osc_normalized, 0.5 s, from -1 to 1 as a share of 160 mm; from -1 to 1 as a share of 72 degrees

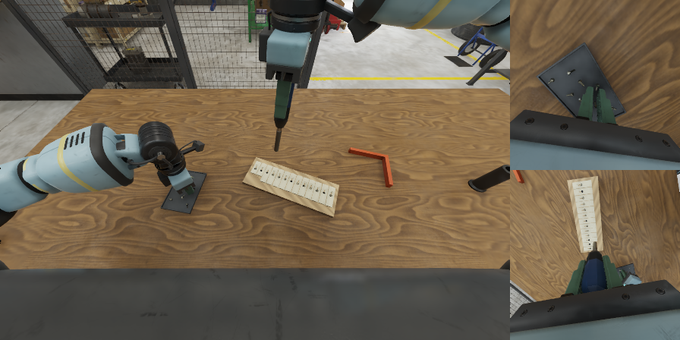R 487 -53 1064, 0 0 -100, -96 29 0, 28. L 463 211 780, 0 -1 -100, -82 -57 0, 9. Base. Head 0 55. Camera 200 0 1259, 57 0 -82, 0 -100 0

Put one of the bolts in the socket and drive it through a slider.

[0.000, 0.000, 0.000, 0.000, 0.000, 0.000, 1.00, 0.002, 0.001, -0.013, 0.000, 0.000, 0.000, 0.78, 0.000, 0.000, 0.000, 0.000, 0.000]
